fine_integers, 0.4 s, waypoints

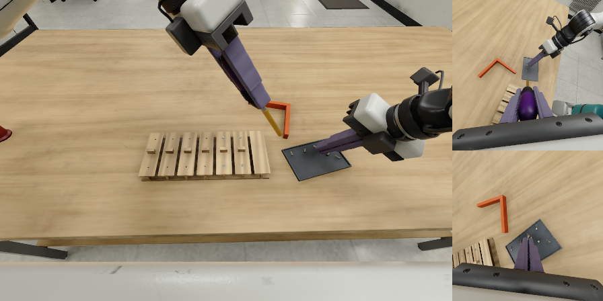R 416 -245 35, 36 27 -89, -43 -80 -42, 2. L 404 -50 204, 0 -55 -84, -85 -44 29, 31. Base. Camera 142 0 408, 58 0 -82, 0 -100 0
41558,-24537,3484,-26450,7317,-3963,184,40449,-4950,20378,22788,-12666,3759,3119,0,0,0

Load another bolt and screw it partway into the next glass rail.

41474,-25031,3667,-26197,-746,-5380,0,40409,-4909,20382,22784,-12713,3776,0,-65,4,-5
